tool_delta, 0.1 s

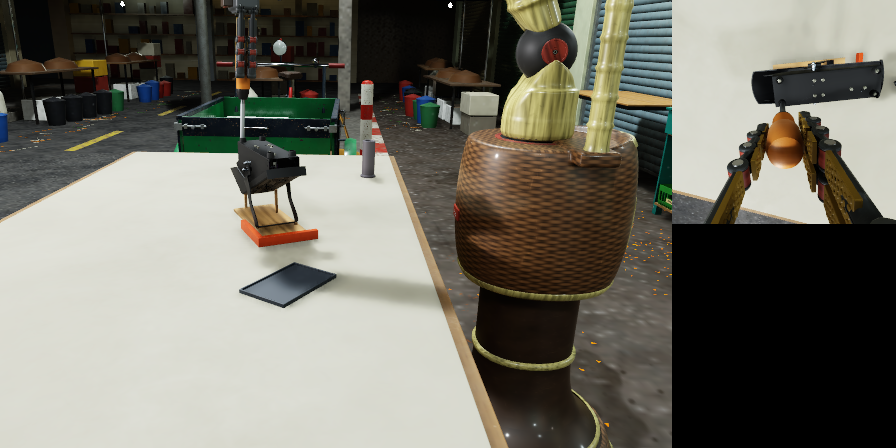R -209 61 1297, -4 100 -4, 38 -2 -93, 36. Base. Camera 400, 0 31 95, 100 -1 0

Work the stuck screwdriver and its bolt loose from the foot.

R501502507499503500485 B500500500
